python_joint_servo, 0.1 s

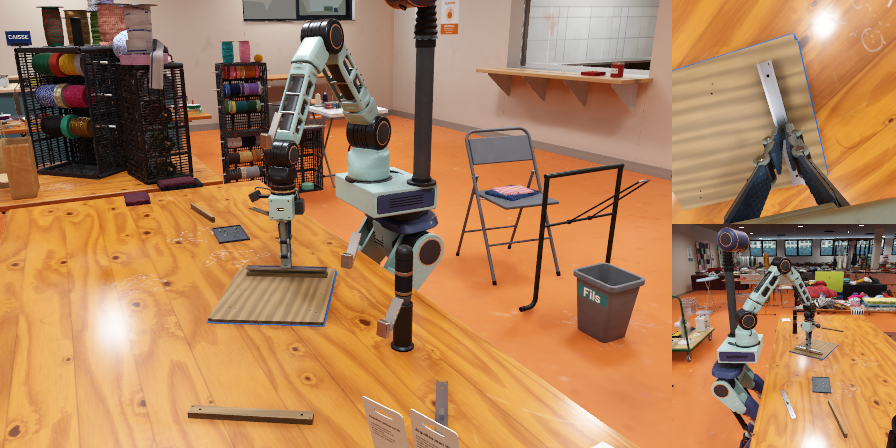R joints -29 33 7 112 -7 35 70, 405 254 54, 0 0 -100, -50 -86 0, 7. Torso joints 305. Base. Camera 873 1614 620, -39 -87 -31, -91 42 -2
arm.servo_j([-0.502, 0.584, 0.118, 1.956, -0.120, 0.610, 1.226])
arm.gripper.move(0.007)
torso.move(0.305)
base.move(0.000, 0.000, 0.000)

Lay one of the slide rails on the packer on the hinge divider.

arm.servo_j([-0.510, 0.587, 0.111, 1.967, -0.127, 0.592, 1.234])
arm.gripper.move(0.000)
